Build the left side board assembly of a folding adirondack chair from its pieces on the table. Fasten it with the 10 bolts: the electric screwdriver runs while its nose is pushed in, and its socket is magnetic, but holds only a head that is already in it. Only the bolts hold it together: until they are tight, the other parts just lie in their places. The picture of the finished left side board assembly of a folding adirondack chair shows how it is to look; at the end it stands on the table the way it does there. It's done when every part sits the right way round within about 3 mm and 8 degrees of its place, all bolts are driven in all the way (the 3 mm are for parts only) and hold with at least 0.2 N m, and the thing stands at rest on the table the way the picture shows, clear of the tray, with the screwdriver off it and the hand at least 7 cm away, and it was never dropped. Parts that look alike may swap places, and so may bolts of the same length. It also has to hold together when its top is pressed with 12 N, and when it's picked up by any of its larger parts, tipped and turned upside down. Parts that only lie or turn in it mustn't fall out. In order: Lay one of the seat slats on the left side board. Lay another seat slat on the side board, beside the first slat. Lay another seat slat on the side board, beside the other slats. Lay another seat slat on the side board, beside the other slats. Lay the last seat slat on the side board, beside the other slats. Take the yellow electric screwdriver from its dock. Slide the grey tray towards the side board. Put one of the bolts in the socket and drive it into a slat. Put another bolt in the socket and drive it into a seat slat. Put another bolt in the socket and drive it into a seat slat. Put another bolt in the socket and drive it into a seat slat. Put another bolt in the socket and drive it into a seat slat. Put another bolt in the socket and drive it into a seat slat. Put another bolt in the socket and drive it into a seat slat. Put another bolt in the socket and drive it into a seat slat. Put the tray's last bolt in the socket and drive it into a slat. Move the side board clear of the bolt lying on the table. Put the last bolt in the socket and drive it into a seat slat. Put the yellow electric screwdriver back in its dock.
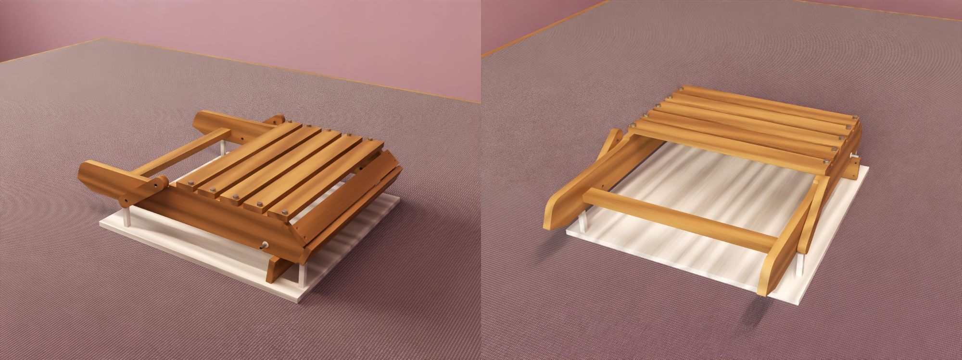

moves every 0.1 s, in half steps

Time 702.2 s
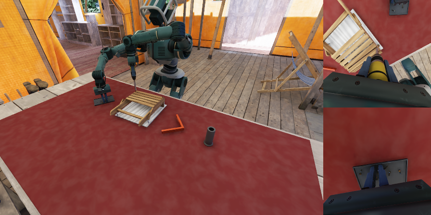C534 R394651486500600500413500451010e390580559 L454598490498600500481500598034e526531470

L499500502
hold
hold
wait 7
R500504500500500500497
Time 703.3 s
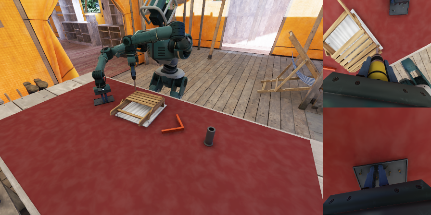C534 R394651486500600500413500451010e390580559 L454598490498600500481500598034e526531470

R500502500 L500500500
L500502500
R498502499500502500497 L500506500
L500508500
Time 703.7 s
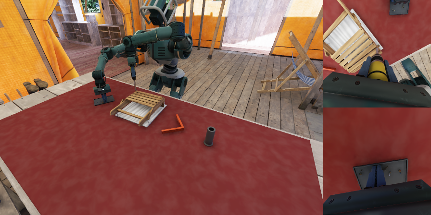C534 R394651486500600500413500451002e390580559 L454599490498600500481500598034e525531470

R500502500500500500500 L500508500
L499508502
L499510502
R500502500500500500505 L500512500
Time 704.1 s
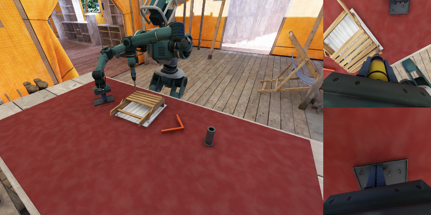C534 R394651486500600500413500451002e390580559 L454600490499600500481500598034e525531470

hold
L500510500
hold
hold
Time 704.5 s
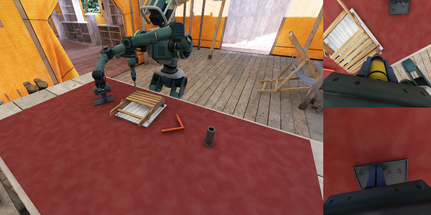C534 R394651486500600500413500451002e390580559 L454600490499600500481500598034e525532470

hold
hold
hold
hold
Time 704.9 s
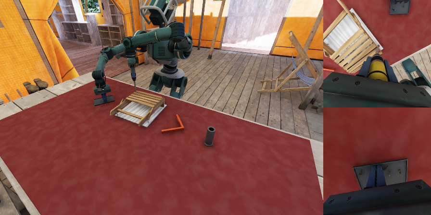C534 R394651486500600500413500451002e390580559 L454600490499600500481500598034e525532470

hold
hold
hold
hold
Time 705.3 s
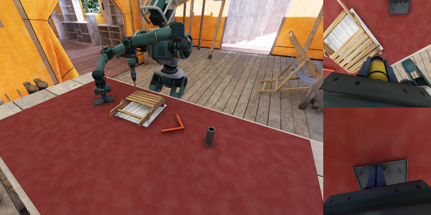C534 R394651486500600500413500451002e390580559 L454600490499600500481500598034e525532470

hold
hold
hold
hold
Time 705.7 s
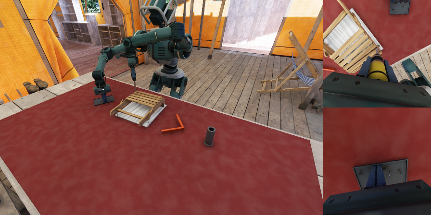C534 R394651486500600500413500451002e390580559 L454600490499600500481500598034e525532470

hold
hold
hold
hold
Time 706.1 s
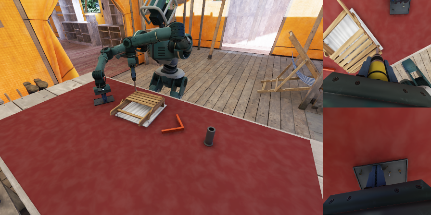C534 R394651486500600500413500451002e390580559 L454600490499600500481500598034e525532470

hold
hold
hold
hold
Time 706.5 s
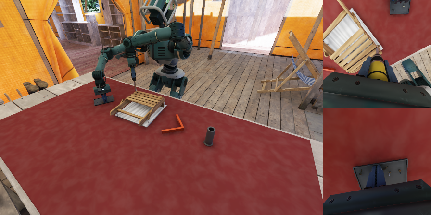C534 R394651486500600500413500451002e390580559 L454600490499600500481500598034e525532470

hold
hold
R499500502
R499496502
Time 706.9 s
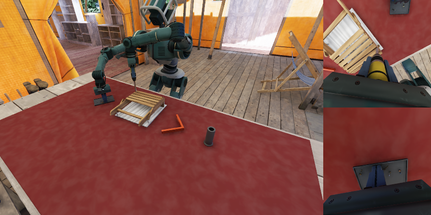C534 R394651486500600500413500451002e390580559 L454600490499600500481500598034e525532470

R497488500 L500508500
R501474498498504499500e494480500
R507462498498510496500
R517460496496524492500
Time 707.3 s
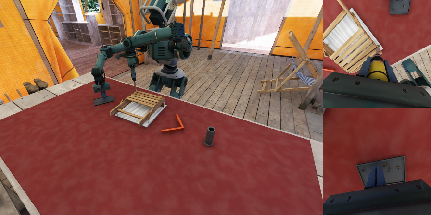C534 R395645486501600499410501456002e389576559 L454600490499600500481500598034e525532470

R526464491493540486500
R536472486493556478500
R541478482492568472500 L500508500
R547484482496574468500
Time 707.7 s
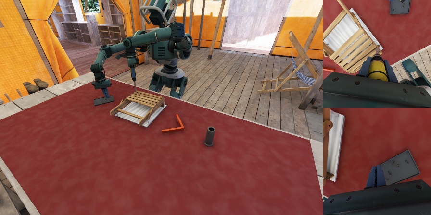C534 R403639483515598490401515496002e387576562 L454601490499600500481500598034e525532470

R551484483499576465500 L501508498
R551482480501576462500 L501508498
R548482480504574461500
R548482480508570460500 L500510500
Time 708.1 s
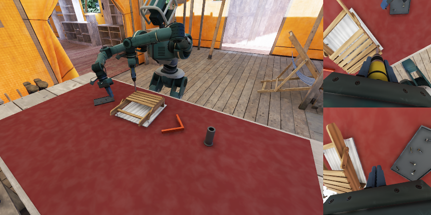C534 R413635478532592478420539546002e386579565 L454601490498600500481500598034e525532470

R548480483512568458500
R548480483515568455500
R545480484517566452500
R547482482521562450500
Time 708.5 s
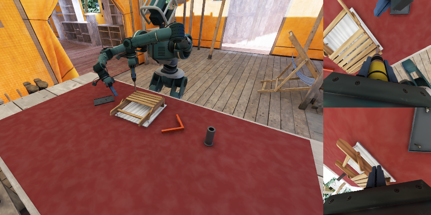C534 R423631474548581468467551580002e386583567 L454601490498600500480500598034e525532470

R547480482521560450500 L501510498
R548480480526558448500
R547480479528556445500
R547480479529550444500
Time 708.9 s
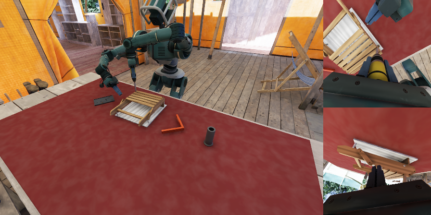C534 R433626470562567459521537591002e387586567 L454601490498600500481500598034e525532470

R544478482531548445500
R545484484531540448500
R545492481528534455500
R540508481519522469500
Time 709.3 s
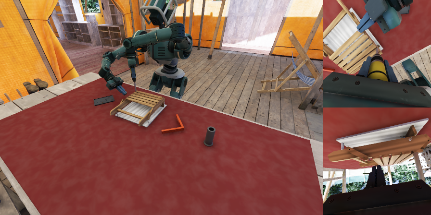C534 R442624466571553453553505585002e389591567 L454601490498600500481500598034e525532470

R533518483510512482500
R524524487505504491500
R518524489
R508522491
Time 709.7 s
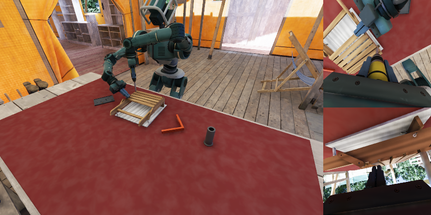C534 R446629463572550452556499583002e392594564 L454601490498600500481500598034e525532470

R503520497
R498514499
R497514500
hold
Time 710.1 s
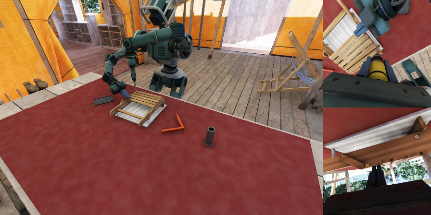C534 R447629463573549452556500583002e393596563 L454601490498600500481500598034e525532470

hold
L498508499
hold
hold
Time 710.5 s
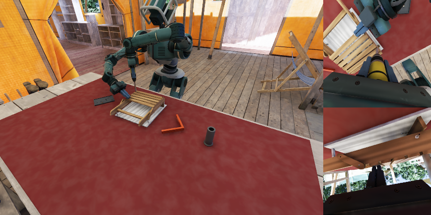C534 R447629463573549452556500583002e393596563 L454601490499600500481500598034e525532470

R497514500
hold
hold
hold
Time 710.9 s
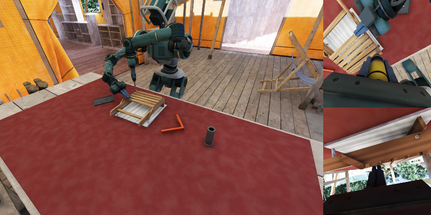C534 R447629463573549452556500583002e393596563 L454601490498600500481500598034e525532470

hold
hold
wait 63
L501506498
L501502498
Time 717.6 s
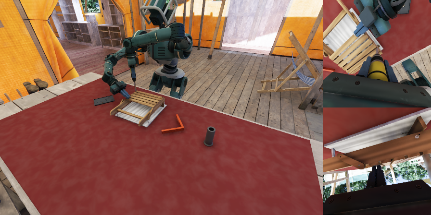C534 R447629463573549452556500583002e393596563 L454601490498600500481500598034e525532470

L500498500
L498496499
L498494499
L501488498
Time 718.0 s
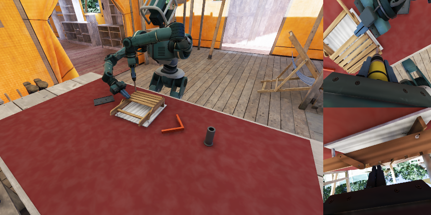C534 R447629463573549452555500583002e393596563 L454600490499600500481500598034e525532470

L500482500
R496514502502502504500 L500480500
L498486499
R497510500 L498484499e502486507
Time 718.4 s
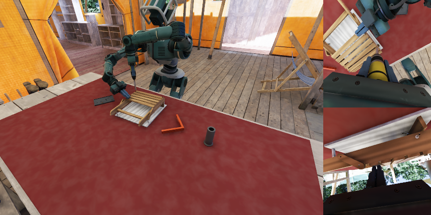C534 R447629463572549451556500583002e392596564 L454597490498600500481500598034e526531470

R495504503502500501500 L496480499
R491494508500500500500 L487478497
R482484519497500495500 L475478495
R471478531490500487500 L458476493
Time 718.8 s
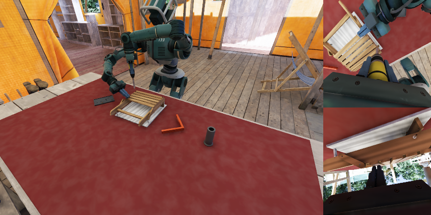C534 R445628465573548451556500583002e391595566 L451593490498600500481499598034e524529472

R458484546486500480500 L441476489
R447492560482500472500 L425474486
R443496564481500470500 L422474486
R447498562482500474500 L431480489
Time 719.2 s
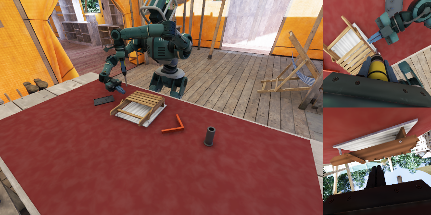C534 R435625476579528446557500582002e389603581 L437588487499600500481499598034e512530477

R457496550487498481500 L448492490
R469498534492498488500 L470502493
R480500520 L484506494
R490502512
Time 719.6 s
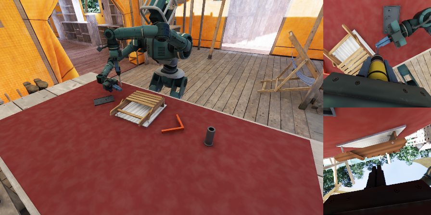C534 R428625484582517445556500583002e389606589 L429587486499600500481500598034e505532481

L498502499
hold
R500500500
hold
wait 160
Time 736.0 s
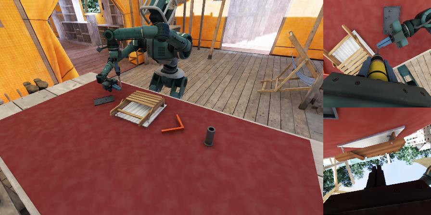C534 R427625485582517445556500583002e388606590 L429588486498600500481500598034e505533481

L500500500500506500500
L496500499500520500500
L493502499500534500500
L490504499499542502500
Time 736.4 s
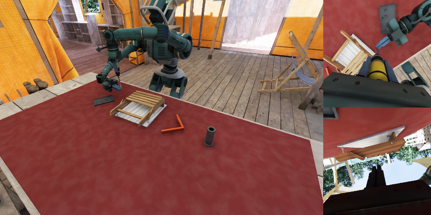C534 R427625485582517445556500583002e388606590 L428589486498600500498500600034e504534481

L491504498499536502500
L496502499500522500500
L500502500
L500502500
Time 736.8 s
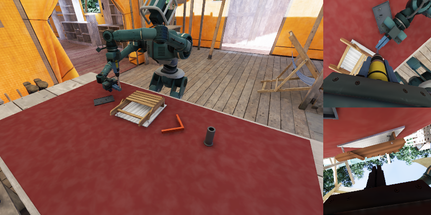C534 R427625485582517445556500583002e388606590 L427590485498600500512500599034e503535480

L500502500
L500502500
L500502500
L498500499
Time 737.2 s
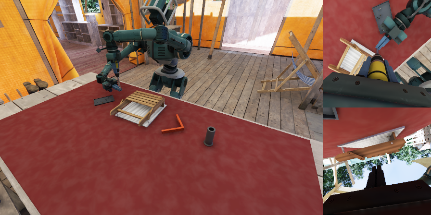C534 R427625485582517445556500583002e388606590 L427590485498600500512500599034e503536480

R500498500498500499500 L500500497500504500500
L501500498500510500500
L503500500500516500500
L503500503500518500500
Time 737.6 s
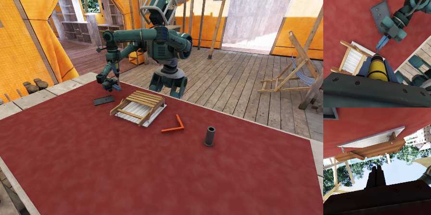C534 R427625485582516445556500583002e389606590 L427590485498600500520500598034e503536480

L502500504500516500500
L500500503500516500500
L497500500500516500500
L496500499500518500500
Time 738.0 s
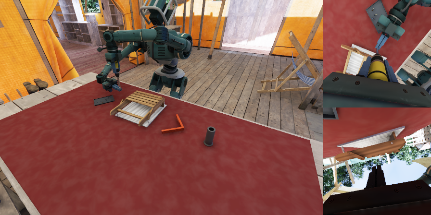C534 R427625485582516445556500583002e389606590 L427590485498600500532500595034e503537480

L498500499500498500500
L500502500500466500500
L502502501500466500500
L502502501500500500500
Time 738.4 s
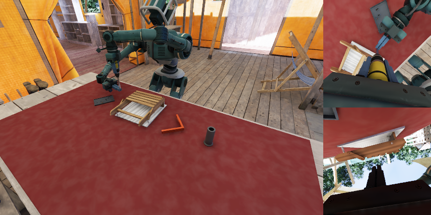C534 R427625485582517445556500583002e389606590 L427590485498600500518500598034e503536480

L502500501499520502500
L500500500500510500500
L500498500500498500500
hold
